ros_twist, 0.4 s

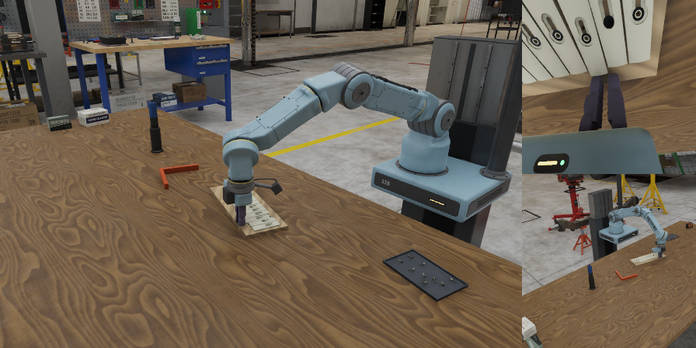R 735 -105 25, 0 -1 -100, 28 96 -1, 8. Base. Camera 1272 631 551, -58 -71 -40, -77 63 0

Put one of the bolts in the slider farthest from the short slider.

twist: {linear: {x: -0.008, y: -0.006, z: 0.001}, angular: {x: 0.03, y: 0.01, z: 0.03}}
gripper: {position: 0.009}
cmd_vel: {linear: {x: 0.000, y: 0.000}, angular: {z: 0.000}}
